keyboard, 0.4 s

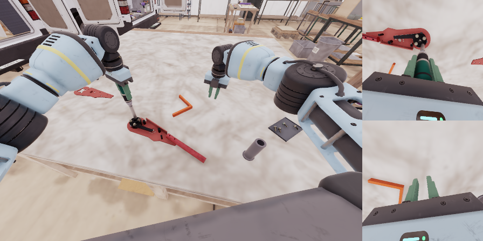R 171 404 527, 0 100 0, 88 0 -47, 22. L -238 322 425, 0 100 0, -80 0 61, 30. Base. Head -10 49. Camera 498, 0 76 66, 100 0 0

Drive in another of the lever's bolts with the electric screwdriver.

L> f2 x30
